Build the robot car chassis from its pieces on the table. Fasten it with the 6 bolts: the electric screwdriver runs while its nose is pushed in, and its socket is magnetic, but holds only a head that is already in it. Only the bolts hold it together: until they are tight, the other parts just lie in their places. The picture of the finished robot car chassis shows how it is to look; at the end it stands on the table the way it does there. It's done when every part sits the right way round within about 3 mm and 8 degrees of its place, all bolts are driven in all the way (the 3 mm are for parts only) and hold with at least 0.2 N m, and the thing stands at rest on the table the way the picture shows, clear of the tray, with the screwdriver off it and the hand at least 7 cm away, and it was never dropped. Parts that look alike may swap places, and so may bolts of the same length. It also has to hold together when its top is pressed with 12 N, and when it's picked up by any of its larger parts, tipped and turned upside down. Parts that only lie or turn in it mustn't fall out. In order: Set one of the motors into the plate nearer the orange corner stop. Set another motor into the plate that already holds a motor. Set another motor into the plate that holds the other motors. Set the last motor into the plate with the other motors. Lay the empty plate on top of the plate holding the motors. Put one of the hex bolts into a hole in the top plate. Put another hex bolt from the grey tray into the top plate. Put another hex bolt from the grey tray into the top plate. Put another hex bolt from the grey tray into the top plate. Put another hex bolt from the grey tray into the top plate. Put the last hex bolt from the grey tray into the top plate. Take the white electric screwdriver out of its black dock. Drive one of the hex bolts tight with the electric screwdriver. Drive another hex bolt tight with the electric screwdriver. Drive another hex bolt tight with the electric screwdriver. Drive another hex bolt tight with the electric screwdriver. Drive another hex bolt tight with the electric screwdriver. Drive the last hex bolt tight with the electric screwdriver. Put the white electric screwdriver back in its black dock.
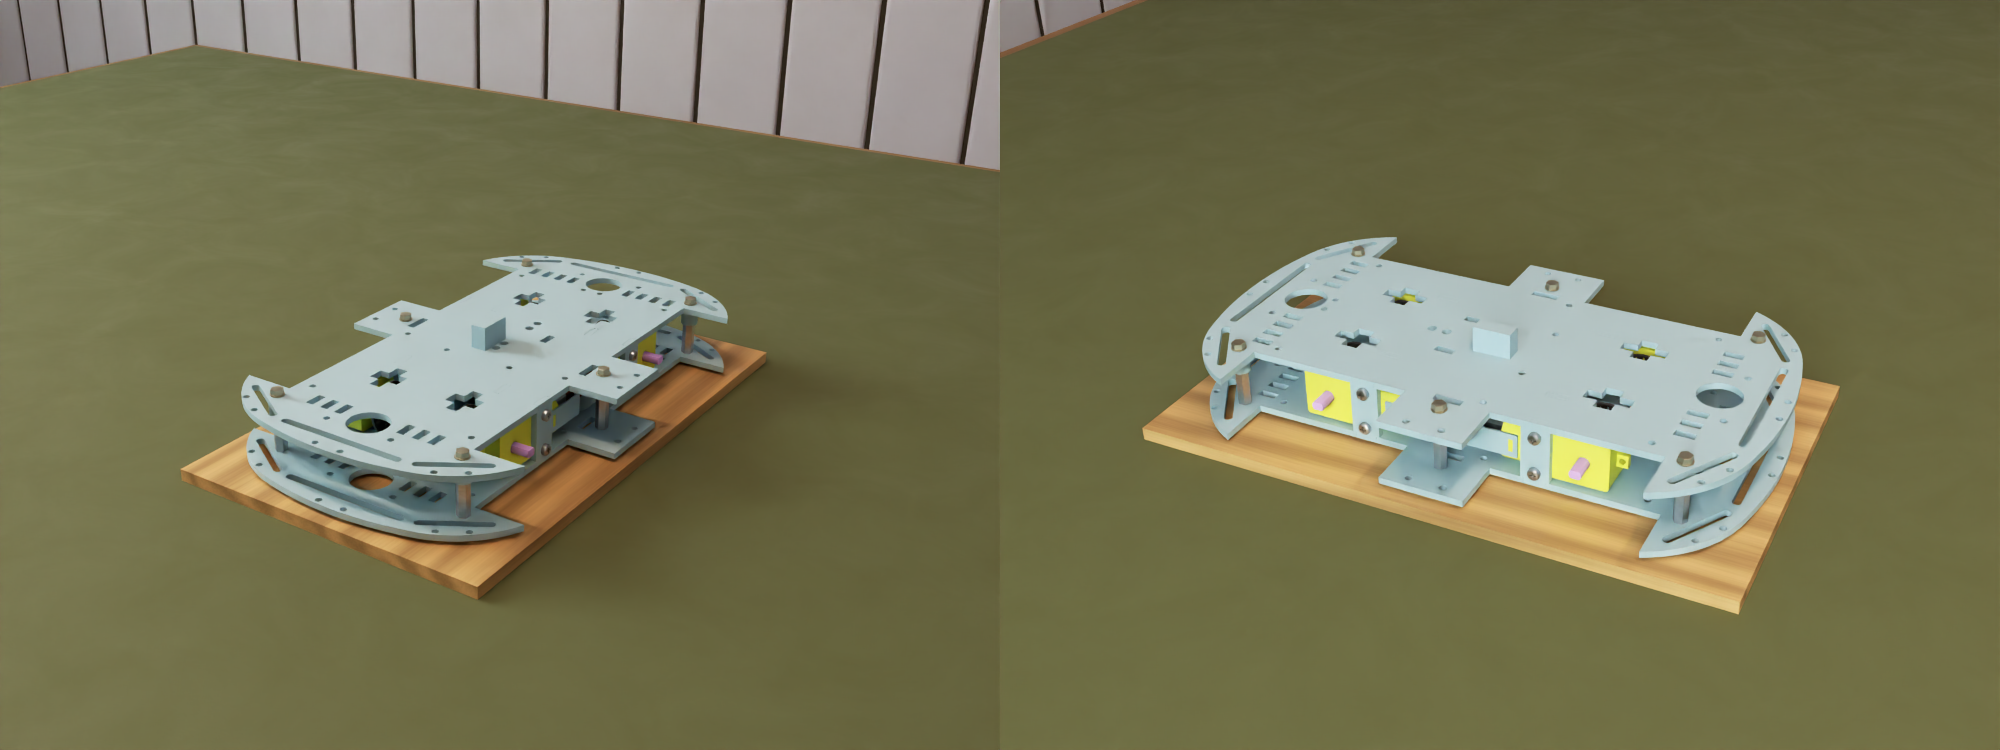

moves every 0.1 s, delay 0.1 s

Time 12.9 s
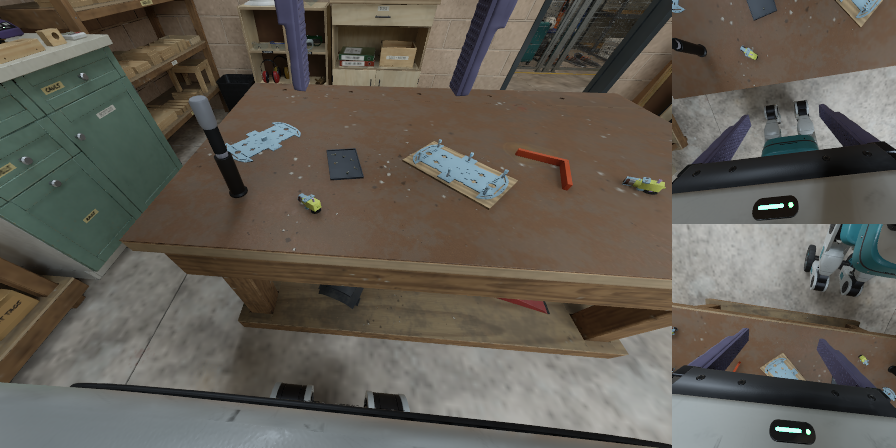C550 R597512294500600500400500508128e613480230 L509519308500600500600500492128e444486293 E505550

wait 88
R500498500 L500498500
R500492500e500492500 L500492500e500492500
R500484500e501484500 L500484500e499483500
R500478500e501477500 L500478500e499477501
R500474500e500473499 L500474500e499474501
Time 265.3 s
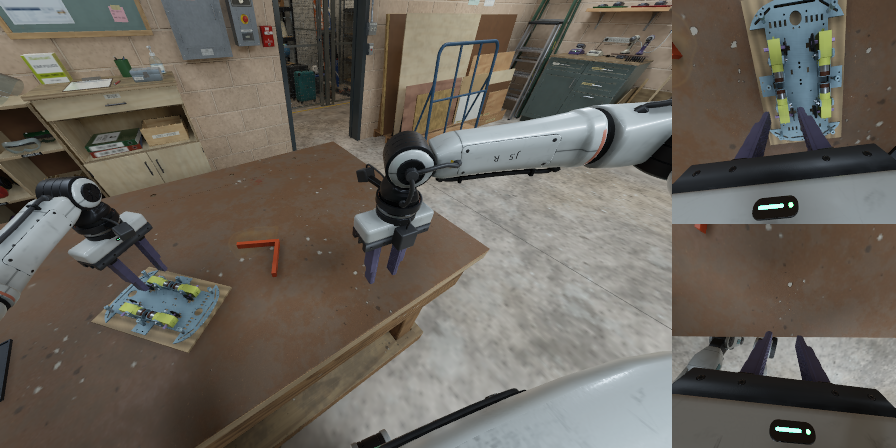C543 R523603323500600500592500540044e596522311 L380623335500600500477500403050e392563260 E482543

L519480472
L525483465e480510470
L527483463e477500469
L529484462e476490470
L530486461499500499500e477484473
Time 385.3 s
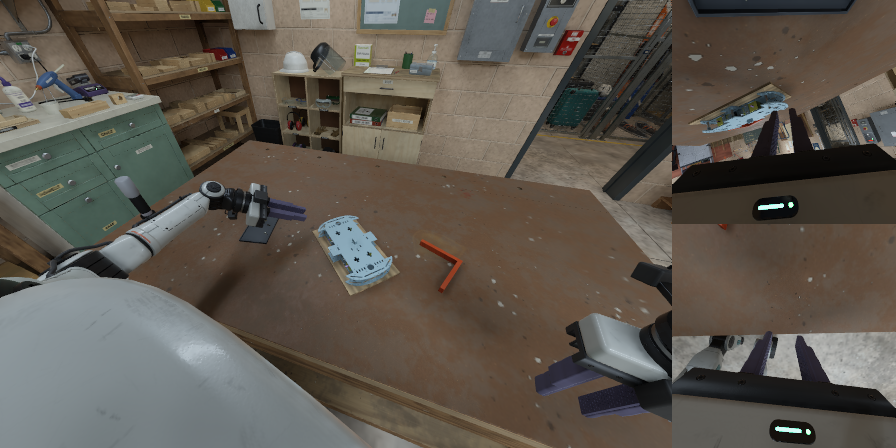C543 R585606270500600500588500453044e623525206 L472619392583551524485478596020e396577304 E533543

L464509515504511530500
L462508514503512530500
L461507513502513530500
L461506513501514530500
L462505513499514529500
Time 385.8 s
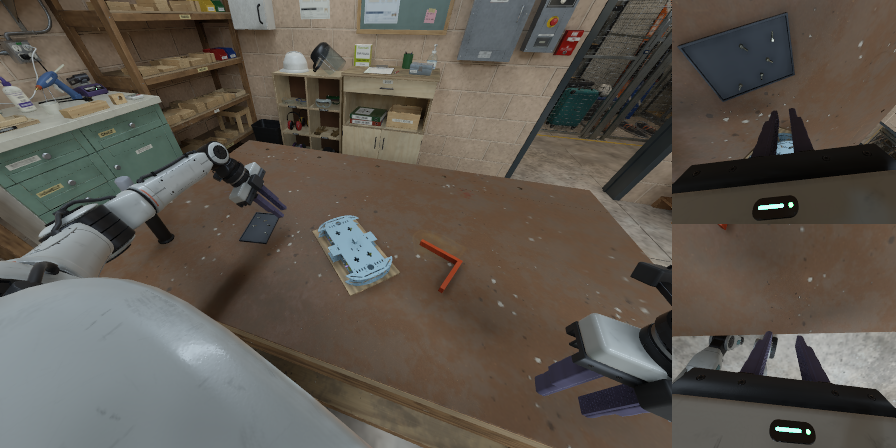C543 R585606270500600500588499453044e623525207 L449624401542590514526473593020e404563320 E533543

L464507512497514527500
L468509511497513525500
L476513509497511519500
L484517506497508513500
L491519503499505508500
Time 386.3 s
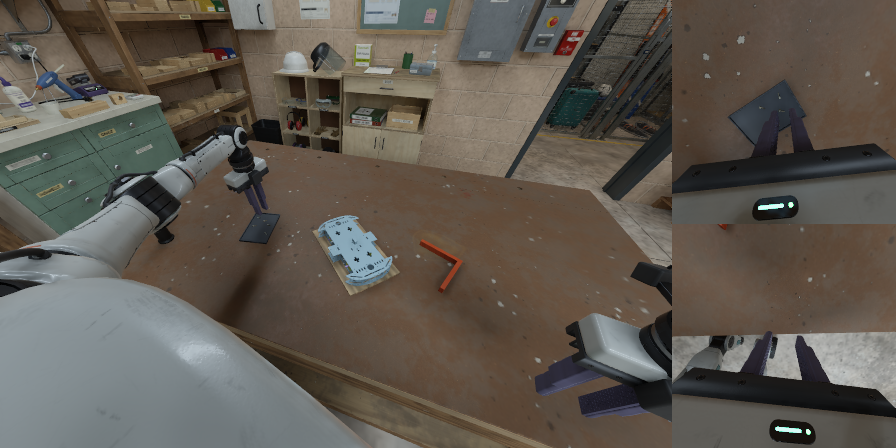C543 R585606270500600500588499453044e623525206 L431628406502600504554496584020e421559330 E533543

L496518501500502504500
L499512500
L501505500500500501500
hold
hold
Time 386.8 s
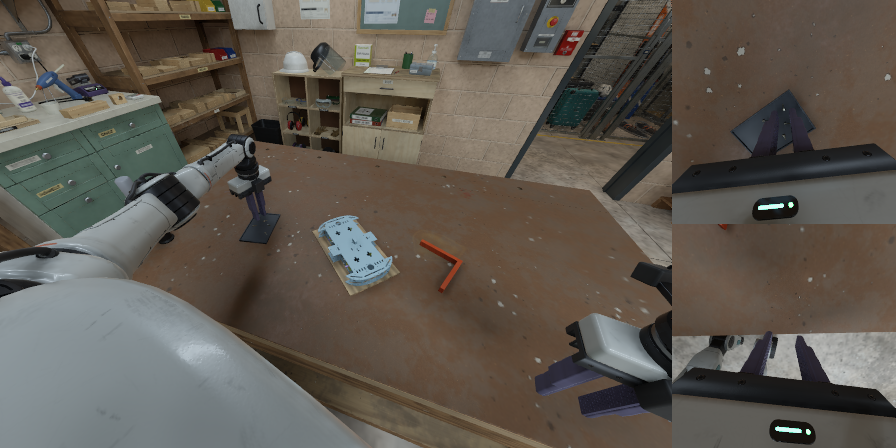C543 R585606270500600500588500453044e623525206 L429635407495600503557500582020e424560331 E533543

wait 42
L500500500500500500494
L500501500500501500500
L501504501
L501505501500501500504
L501504500
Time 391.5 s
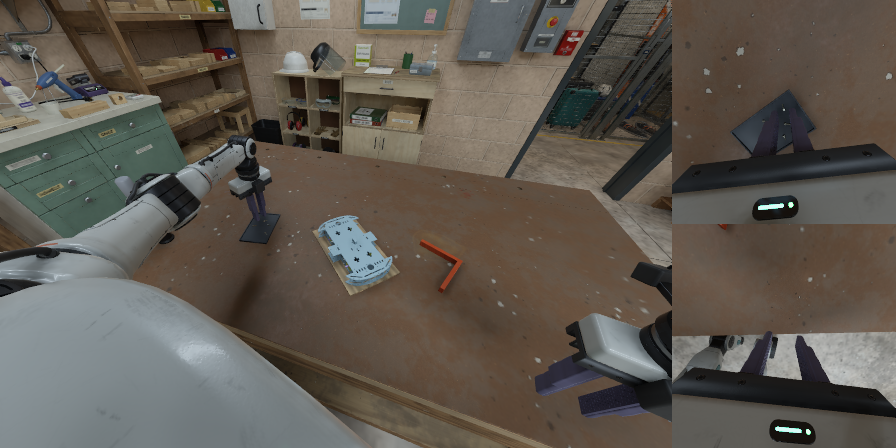C543 R585606270500600500588500453044e623525206 L430636407496600503558500582015e425560331 E533543

L500503500
L500503500
L500503500
L500503500
hold
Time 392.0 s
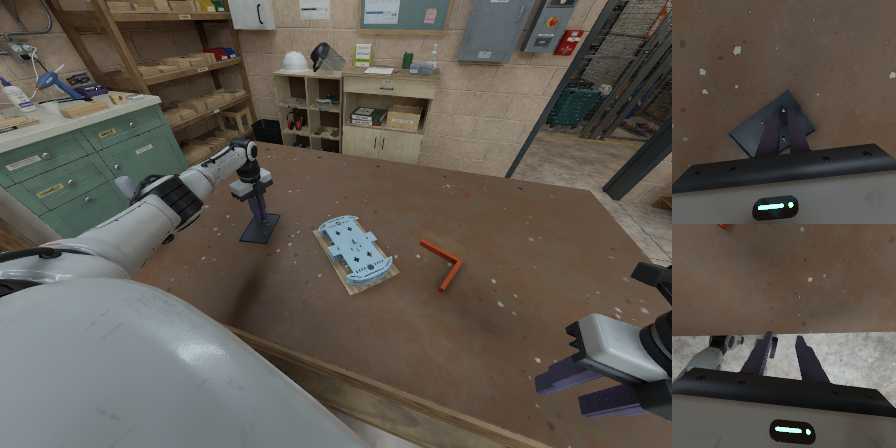C543 R585606270500600500588500453044e623525206 L429637407496600503558500581014e425561331 E533543

L500501500500500500486
L500501500
hold
hold
hold
hold
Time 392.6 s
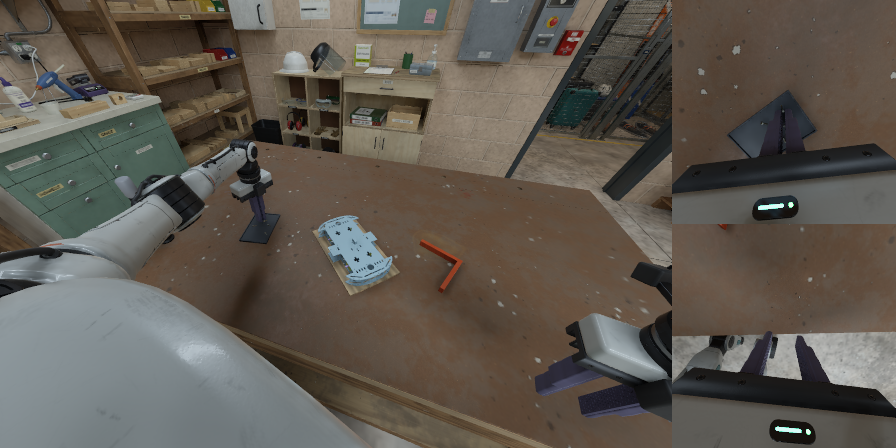C543 R585606270500600500588500453044e623525206 L430638407496600503558500581006e426561331 E533543

L500502500
hold
L500503500
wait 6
Le507513497
hold
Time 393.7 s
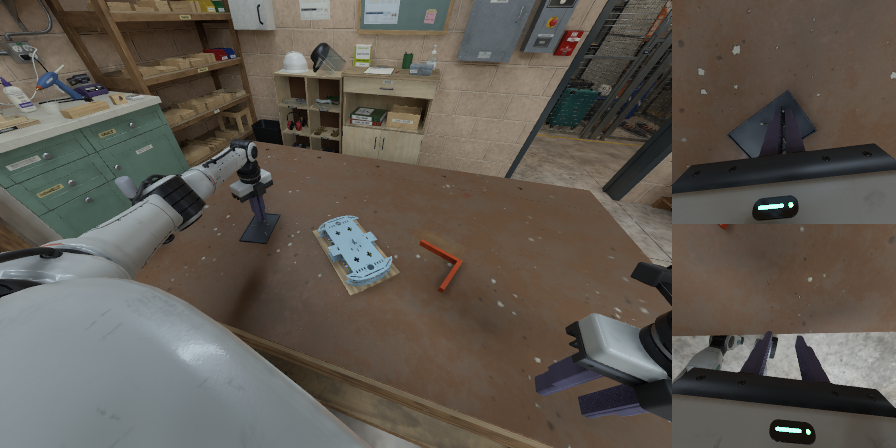C543 R585606270500600500588500453044e623525207 L430638407496600503558500581006e427563331 E533543

hold
hold
hold
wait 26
L500496498
L501486497500500499500
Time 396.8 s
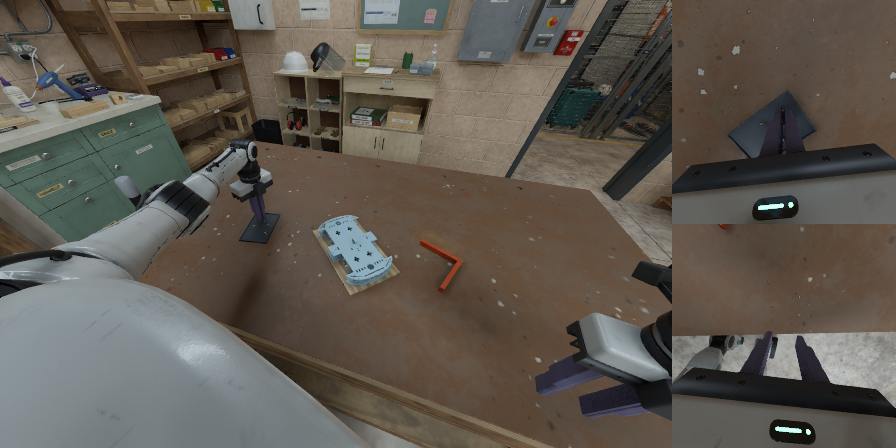C543 R585606270500600500588500453044e623525207 L430637407496600503558500581006e427564331 E533543

L510476492501498495500
L522471484501496490500
L531478476501495486500
L537489470501493483500
L541495467500493481500
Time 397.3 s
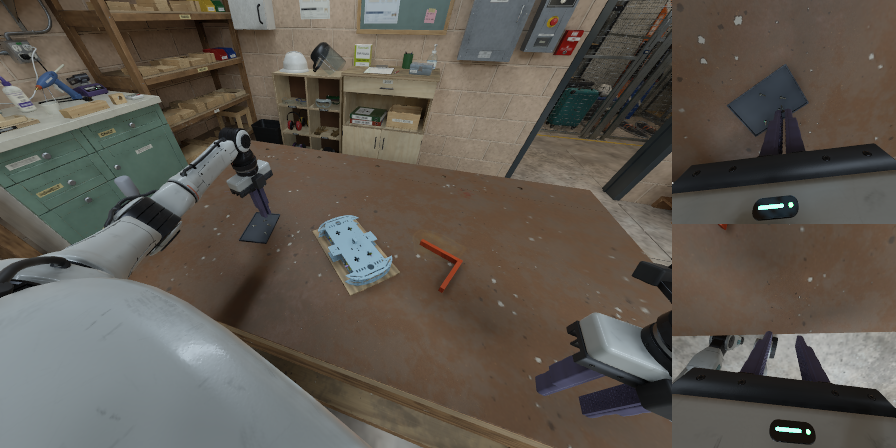C543 R585606270500600500588500453044e623525206 L443626397514599507550487586006e411570321 E533543

L542495466499493480500
L542494467499493480500
L541492468499493481500
L541492468498493481500
L542492467498493480500
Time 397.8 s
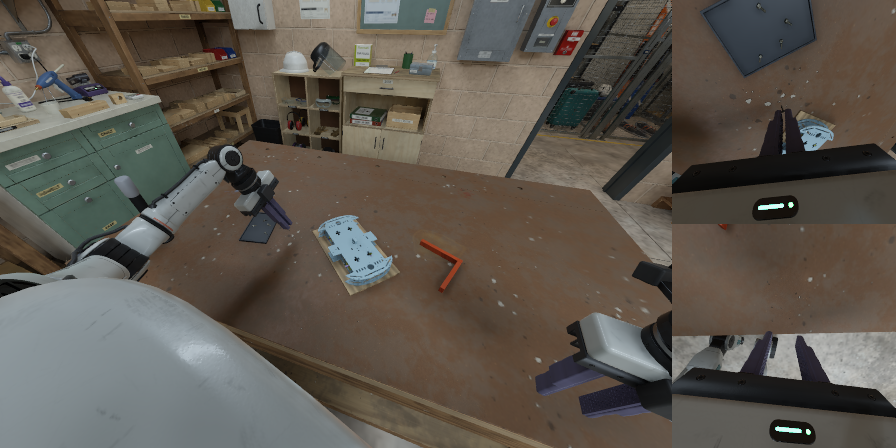C543 R585606270500600500588500453044e623525206 L465622379547588511530473591006e402581306 E533543

L542492467498494480500
L541492468498494481500
L541492469497495481500
L541492468497495481500
L540492468496495481500
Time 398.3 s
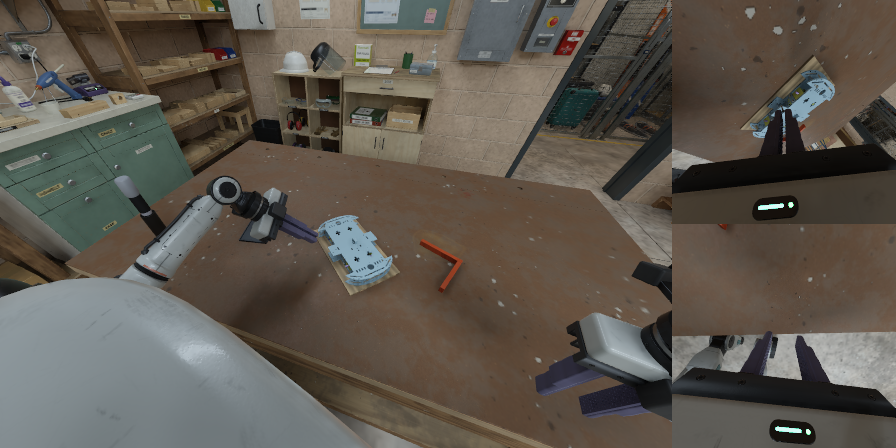C543 R585606270500600500588500453044e623525206 L486618362571569514511469595006e403593292 E533543

L538492468496496481500
L537493469496497481500
L537493469496497481500
L531498474497498484500
L523506481498498489500
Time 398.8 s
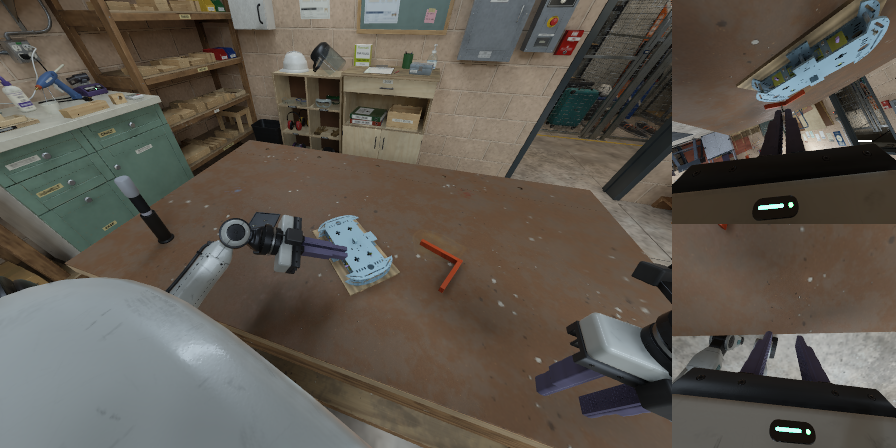C543 R585606270500600500588500453044e623525206 L508614344591538517492476597006e414607268 E533543

L515511488498499493500
L509513493499500495500
L504514496
L502515498
L501510499499500500500
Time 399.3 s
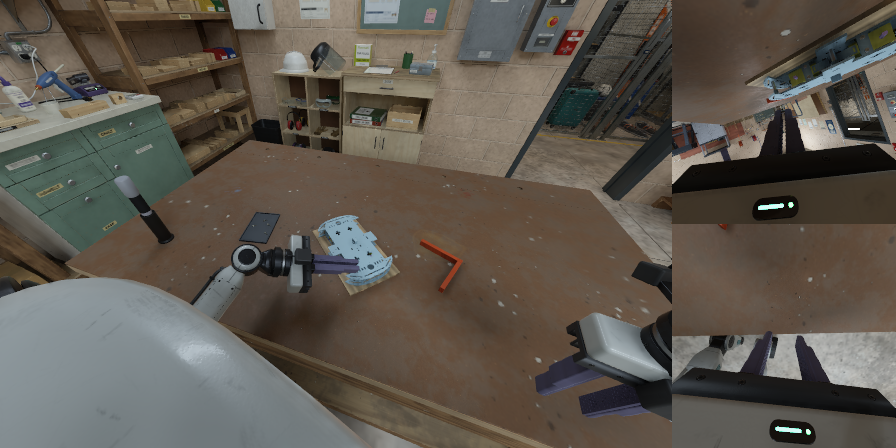C543 R585606270500600500588500453044e623525206 L513621340594531517490478597006e418609261 E533543

L500504500
hold
hold
L500500500
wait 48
L501503500
L501506500
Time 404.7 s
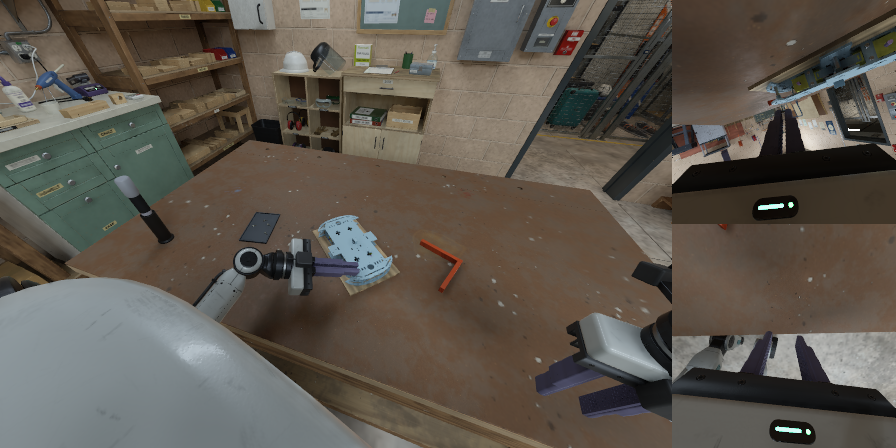C543 R585606270500600500588500453044e623525206 L513622340594531517490479597006e418610261 E533543

L501506500
L501505500
L501504500
L501504501
L501503501
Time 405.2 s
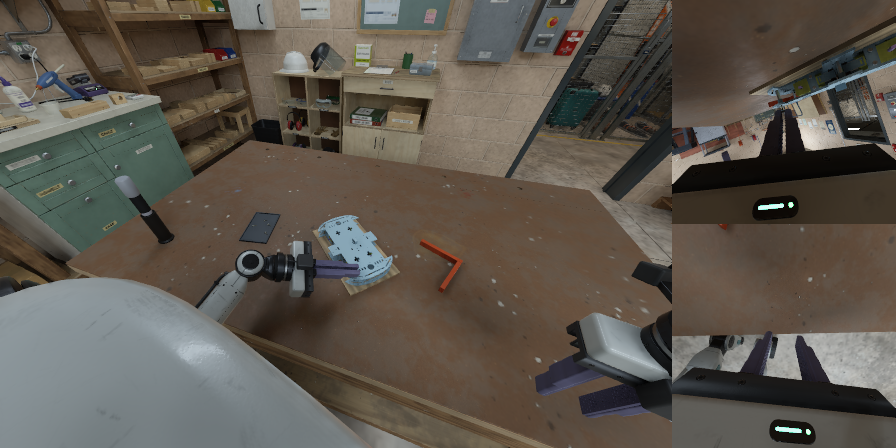C543 R585606270500600500588500453044e623525207 L514624340594530517489479597006e419610261 E533543

L500502502500500501500
L499499501
L498500500
L498502499
L499502498
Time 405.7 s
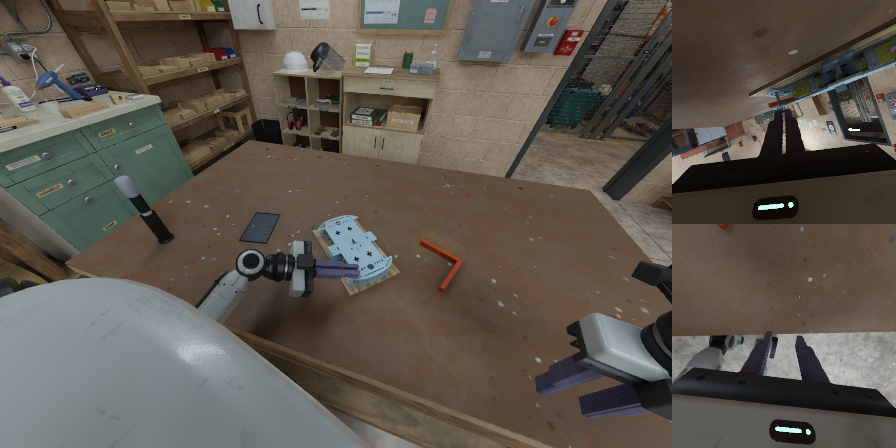C543 R585606270500600500588500453044e623525206 L513625340594531517490479597006e419610261 E533543

L501502498
L502502498
L503501499
L502502501
L500502502
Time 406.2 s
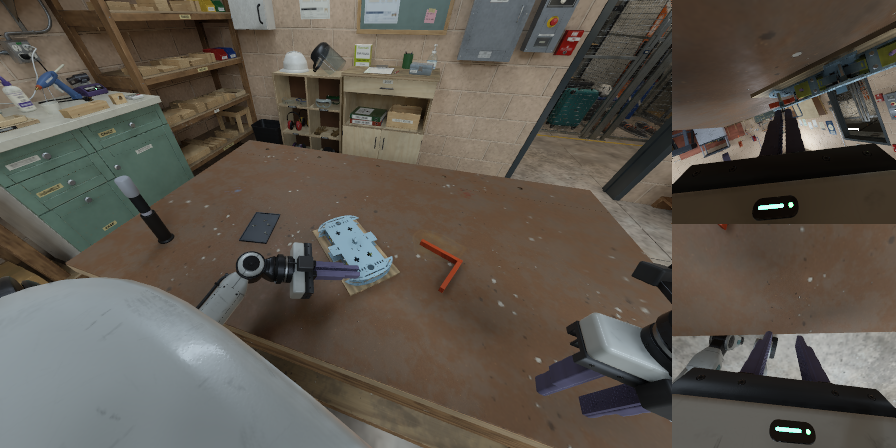C543 R585606270500600500588500453044e623525206 L514625340594531517489479597006e420610261 E533543

L499501503
L498501502
L497501501
L498501499
L499501497
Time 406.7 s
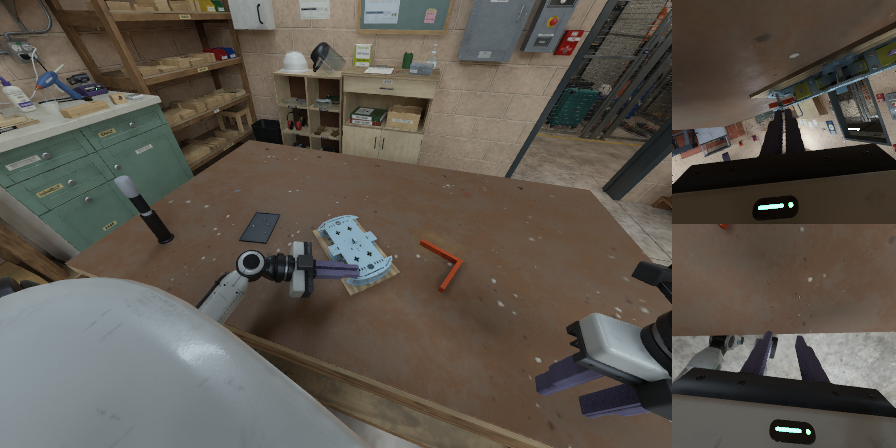C543 R585606270500600500588500453044e623525206 L513625340594531516490479597006e419610261 E533543

L500500498
L501501500
hold
hold
hold
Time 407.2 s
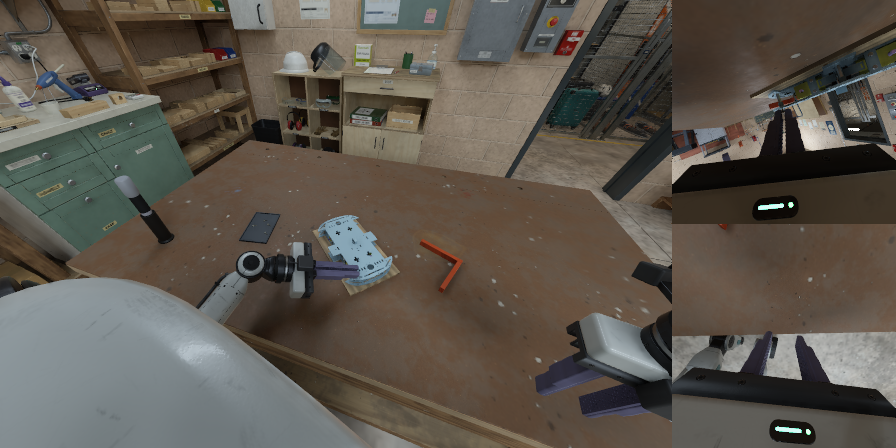C543 R585606270500600500588500453044e623525206 L514625340594531517490479597006e419610261 E533543

hold
hold
hold
Le481491509
hold
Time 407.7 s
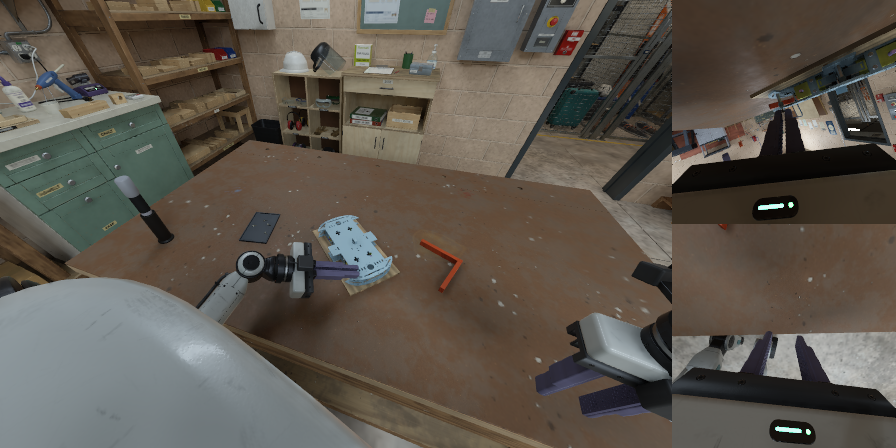C543 R585606270500600500588500453044e623525206 L514626340594531517489479597006e416608262 E533543

hold
hold
hold
hold
hold
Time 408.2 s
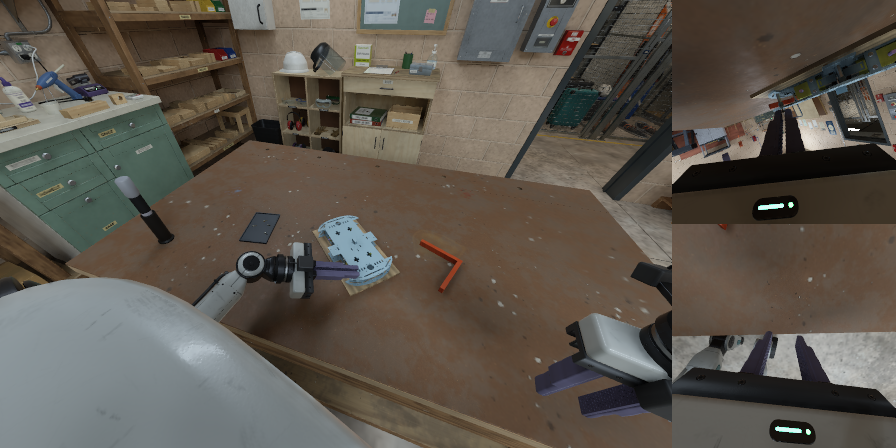C543 R585606270500600500588500453044e623525206 L514626340594531517489479597006e415608263 E533543

hold
hold
hold
hold
hold
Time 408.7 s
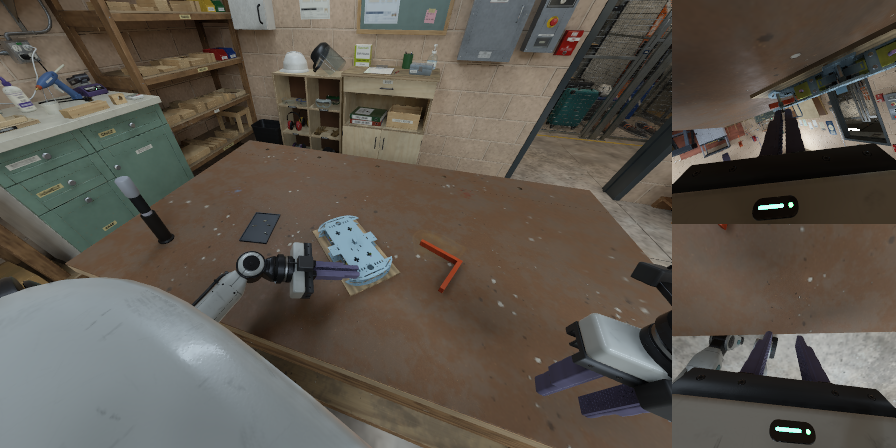C543 R585606270500600500588500453044e623525206 L514626340594531517489479597006e415608263 E533543

hold
hold
hold
hold
hold
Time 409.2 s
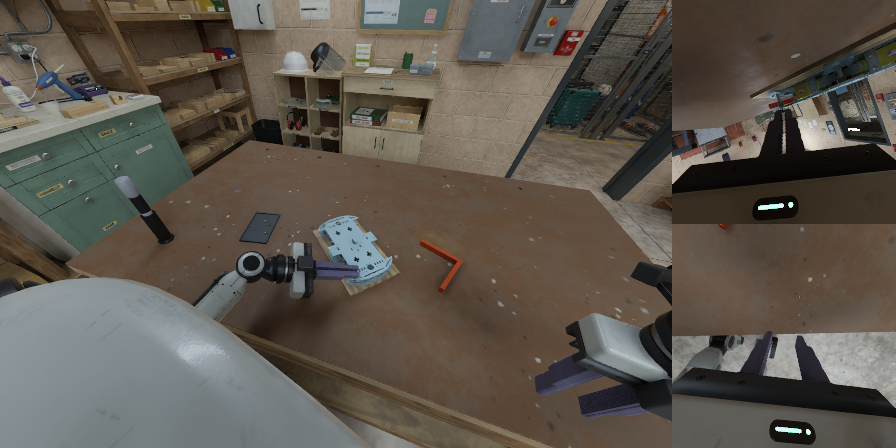C543 R585606270500600500588500453044e623525206 L514626340594531517489479597006e415608263 E533543

hold
hold
hold
hold
hold
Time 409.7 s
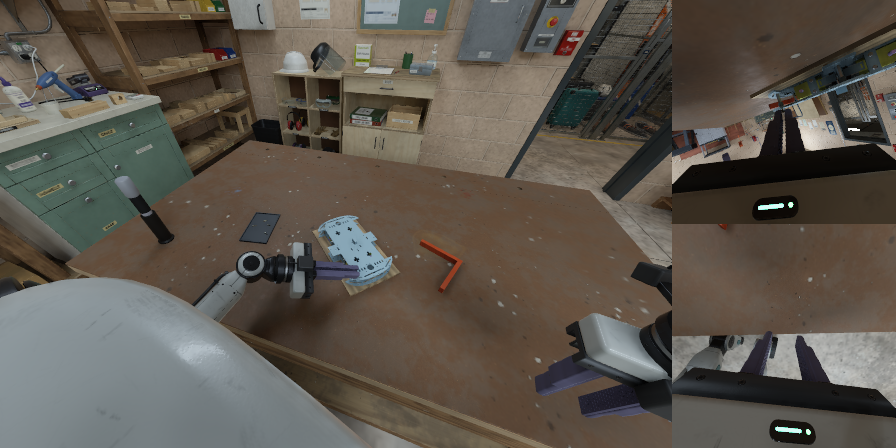C543 R585606270500600500588500453044e623525206 L514626340594531517489479597006e415608263 E533543

hold
hold
hold
hold
hold
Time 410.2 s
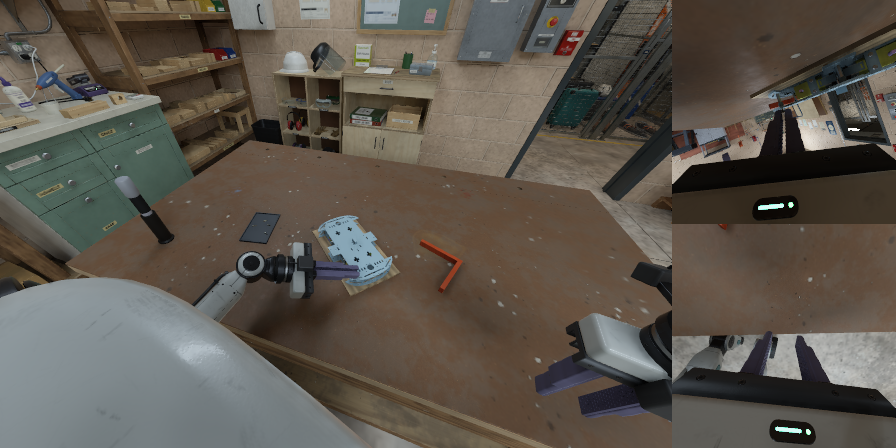C543 R585606270500600500588500453044e623525206 L514626340594531517489479597006e415608263 E533543

hold
hold
hold
hold
hold
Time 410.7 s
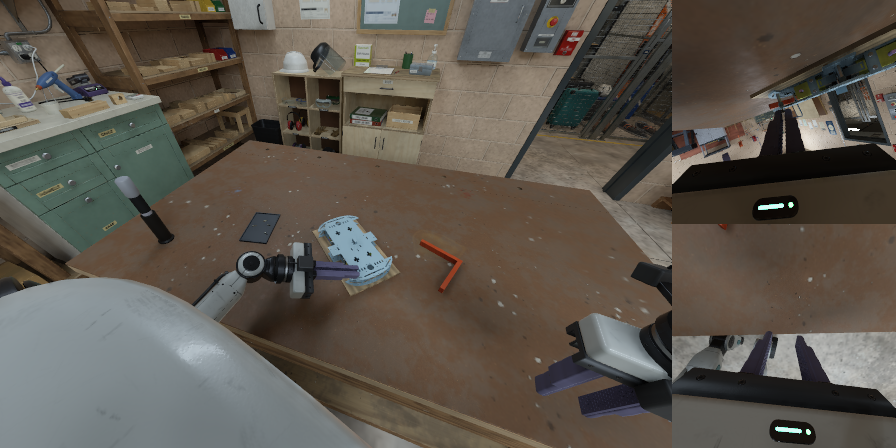C543 R585606270500600500588500453044e623525206 L514626340594531517489479597006e415608263 E533543

hold
hold
hold
hold
hold
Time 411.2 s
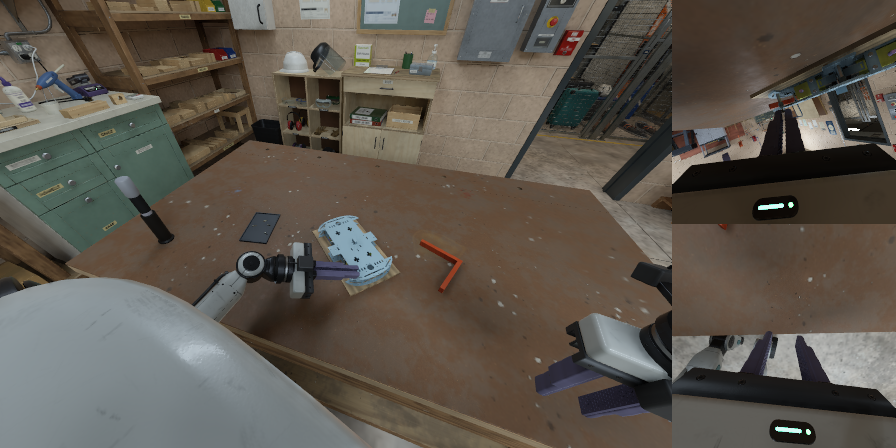C543 R585606270500600500588500453044e623525206 L514626340594531517489479597006e415608263 E533543

hold
hold
hold
hold
hold
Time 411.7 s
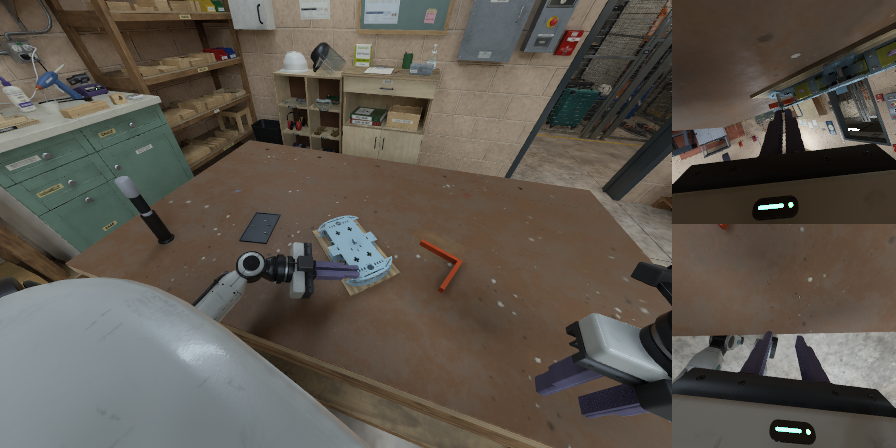C543 R585606270500600500588500453044e623525206 L514626340594531517489479597006e415608263 E533543

hold
hold
hold
hold
hold
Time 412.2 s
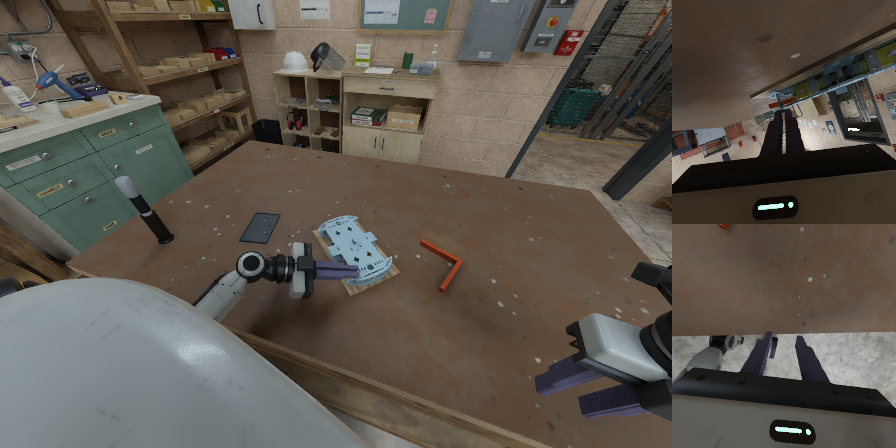C543 R585606270500600500588500453044e623525206 L514626340594531517489479597006e415608263 E533543

hold
hold
hold
hold
hold
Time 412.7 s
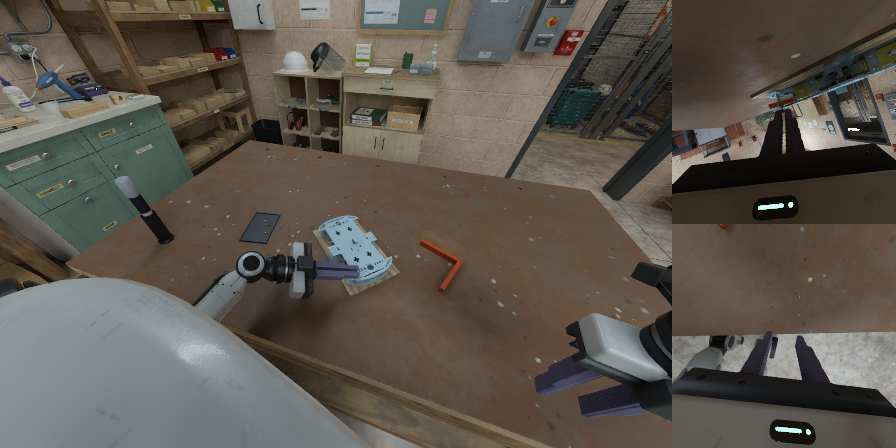C543 R585606270500600500588500453044e623525206 L514626340594531517489479597006e415608263 E533543

hold
hold
hold
hold
hold
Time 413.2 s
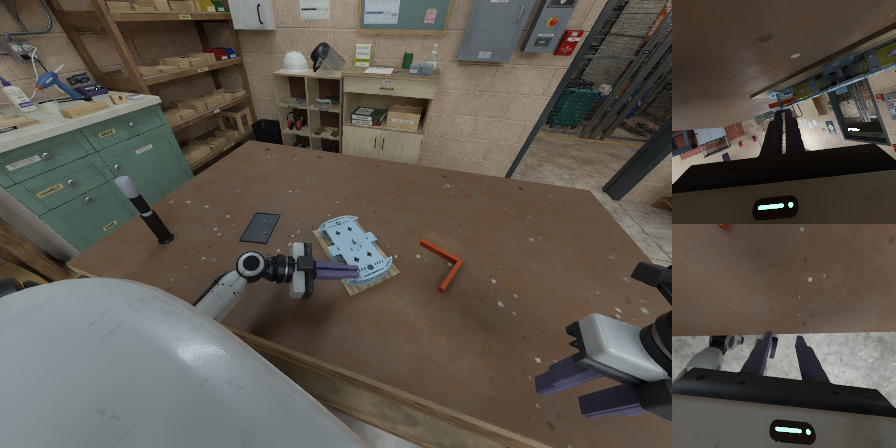C543 R585606270500600500588500453044e623525206 L514626340594531517489479597006e415608263 E533543

hold
hold
hold
hold
hold
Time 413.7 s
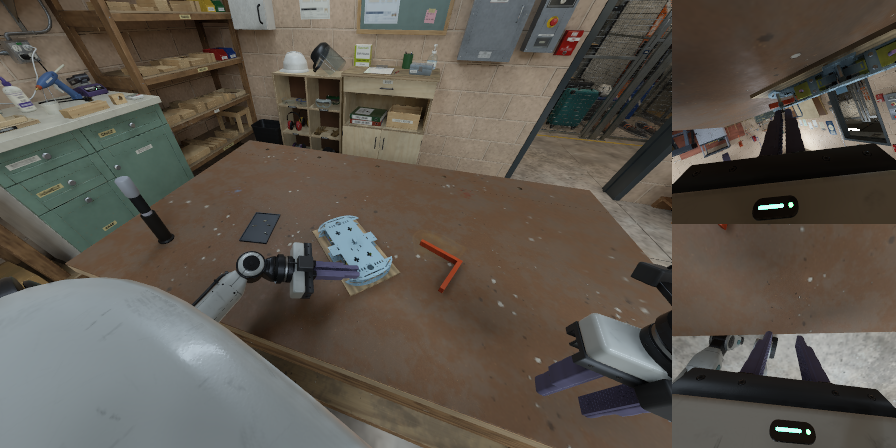C543 R585606270500600500588500453044e623525206 L514626340594531517490479597006e415608263 E533543

hold
hold
hold
hold
hold
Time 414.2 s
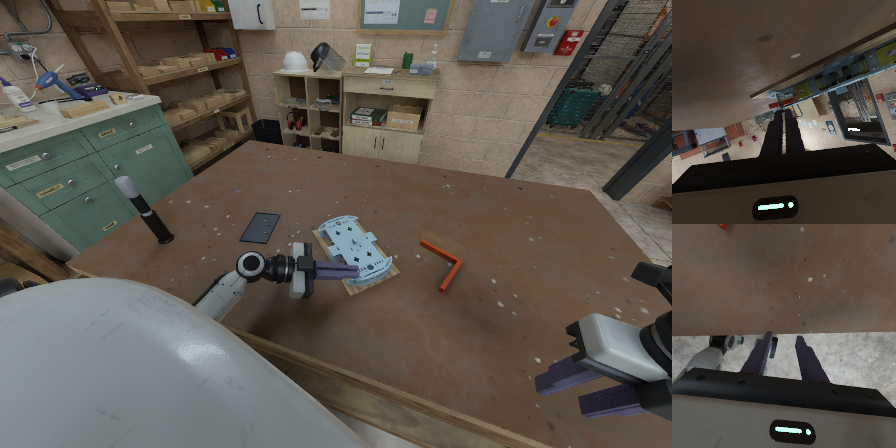C543 R585606270500600500588500453044e623525206 L514626340594531517490479597006e415608263 E533543

hold
hold
hold
hold
hold
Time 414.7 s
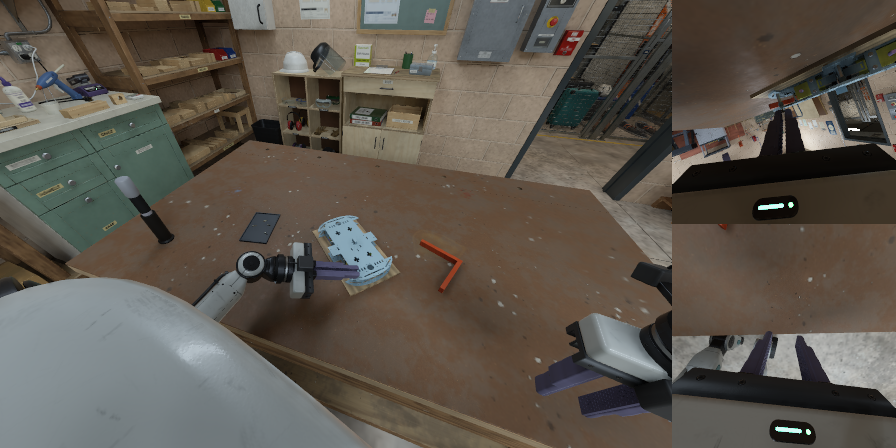C543 R585606270500600500588500453044e623525206 L514626340594531517490479597006e415608263 E533543

hold
hold
hold
hold
hold
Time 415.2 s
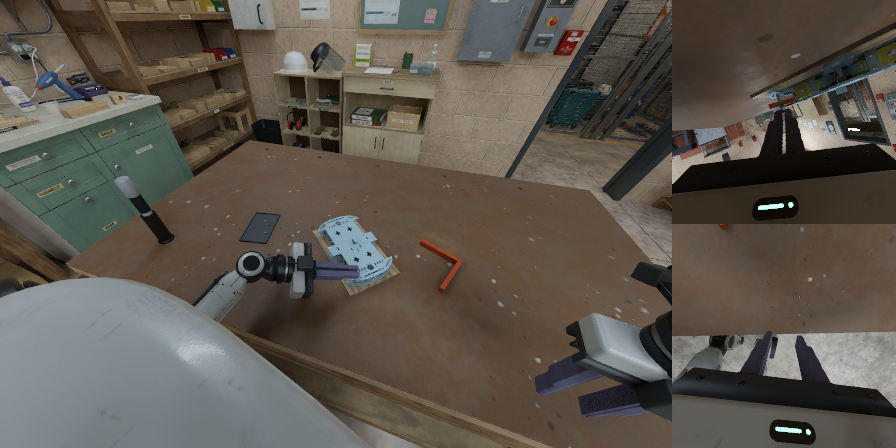C543 R585606270500600500588500453044e623525206 L514626340594531517490479597006e415608263 E533543

hold
hold
hold
hold
hold
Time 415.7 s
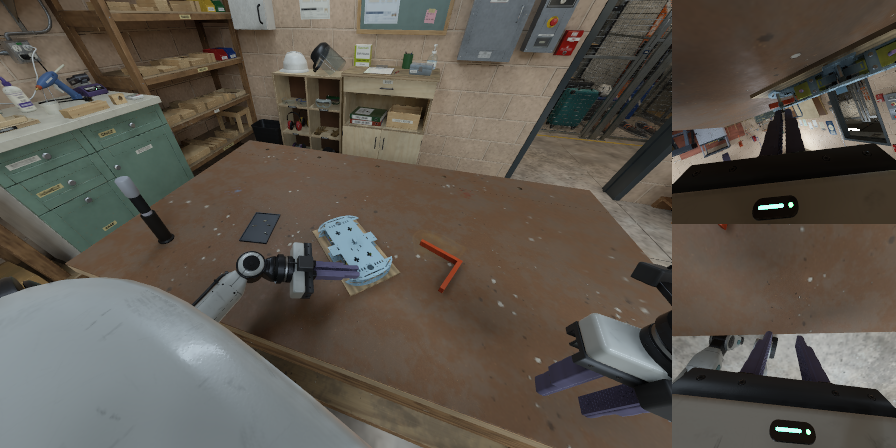C543 R585606270500600500588500453044e623525206 L514626340594531517490479597006e415608263 E533543

hold
hold
hold
hold
hold
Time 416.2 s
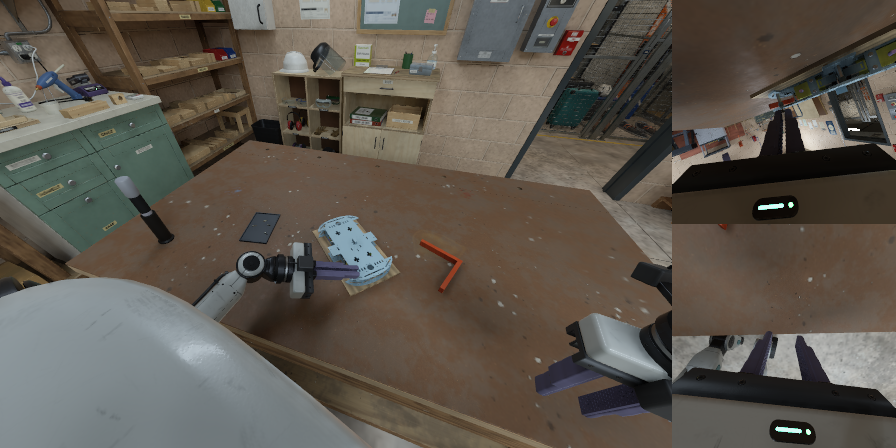C543 R585606270500600500588500453044e623525206 L514626340594531517490479597006e415608263 E533543

hold
hold
hold
L500500500500500500514
L500500500500500500508
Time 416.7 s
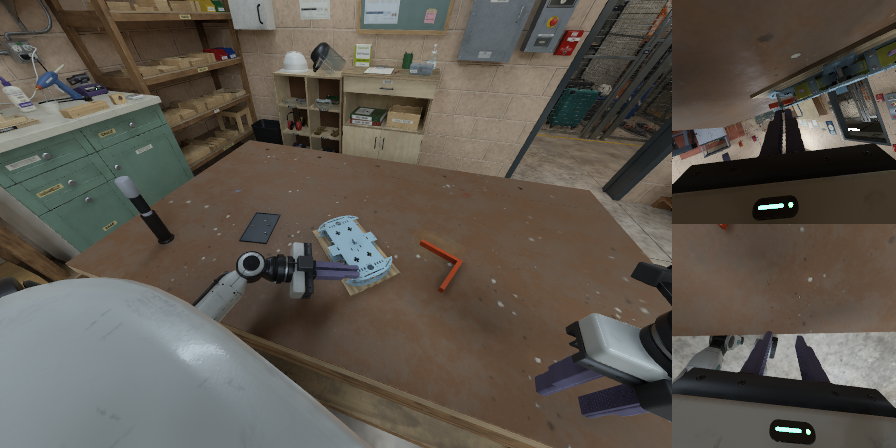C543 R585606270500600500588500453044e623525206 L514626340594531517490479597006e415608263 E533543

hold
hold
L499498499
L496488499
L490479501503501502506
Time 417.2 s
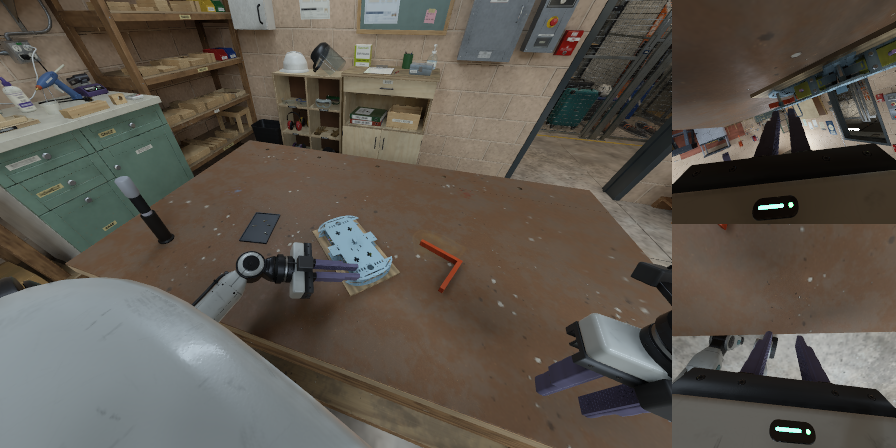C543 R585606270500600500588500453044e623525206 L513625340594531517490479597014e413607263 E533543

L482478506508504507500
L476482512514506511500
L472492517519509515500
L470501520521512518500
L469504522521514519500
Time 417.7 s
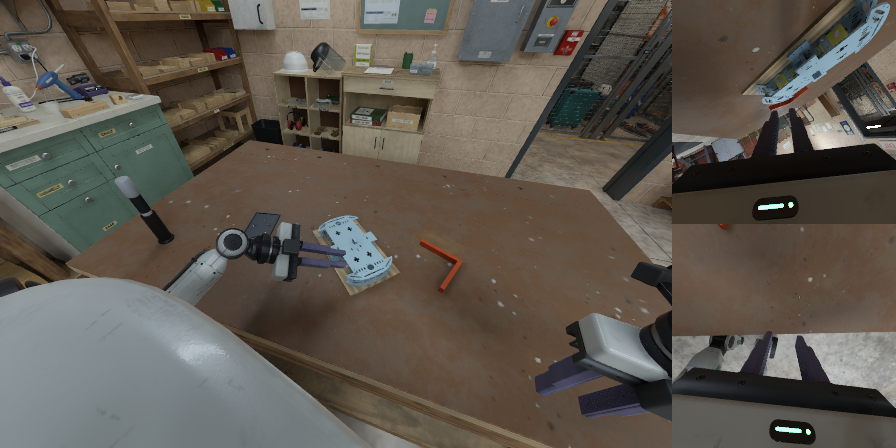C543 R585606270500600500588500453044e623525206 L501617346588545516507455589020e402599274 E533543

L468505522521515519500
L468505522520516518500
L468505522519517518500
L469505522518519518500
L469505522517520518500
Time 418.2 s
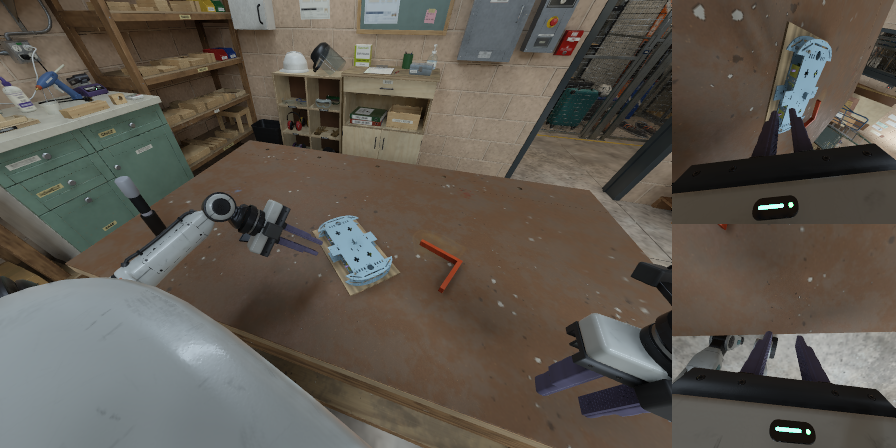C543 R585606270500600500588500453044e623525206 L483619358572569513551436558020e394586289 E533543

L468504521516521518500
L467504520515521518500
L467504520513522518500
L468504520512524518500
L468503521511525517500
